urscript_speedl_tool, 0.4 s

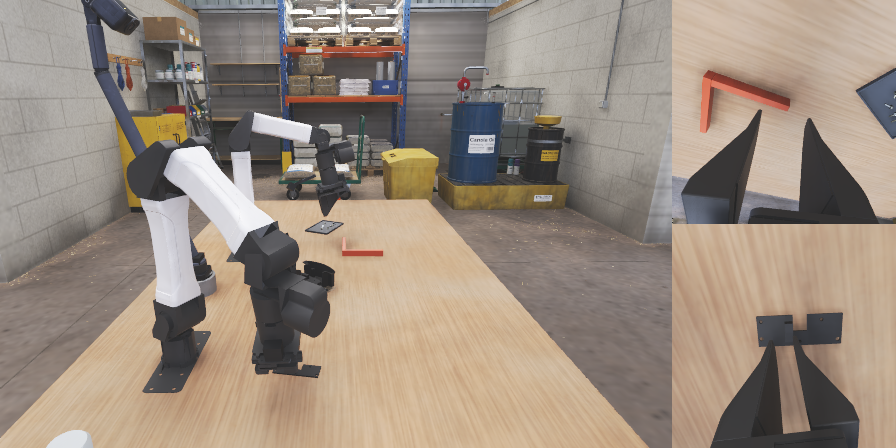R -94 456 670, 6 97 25, 100 -5 -2, 18. L -43 376 1359, 21 98 2, -16 1 99, 40. Camera 498, 0 30 96, 100 1 0

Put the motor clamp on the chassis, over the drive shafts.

speedl(in_tool([0.033, -0.026, -0.042, 0.06, -0.07, -1.00]), a=5) # right
rq_move(195) # right
speedl(in_tool([0.000, 0.000, 0.000, 0.00, 0.00, 0.00]), a=5) # left
rq_move(119) # left
